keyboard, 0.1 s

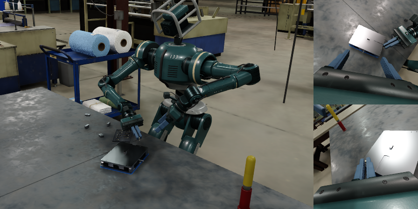R -67 730 1523, 41 44 -80, -91 17 -38, 6. L 33 607 1389, -66 74 10, 15 0 99, 90. Base. Camera 816, 1 34 94, 100 -3 0

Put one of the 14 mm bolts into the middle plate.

R> d1 f5 s2 k3 q1 j2 x6
